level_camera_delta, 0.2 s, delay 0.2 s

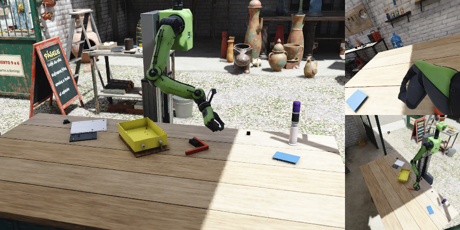R 231 707 1591, 72 65 -23, -37 8 -93, 0, tips 18 42 105, 19 54 108, 7 44 66, -10 42 58. Base. Camera 1590, -1 37 93, 100 3 0

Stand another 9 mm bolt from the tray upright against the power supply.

R489533528517522520500t500502499i500498499m500500500r500500500 B500500500
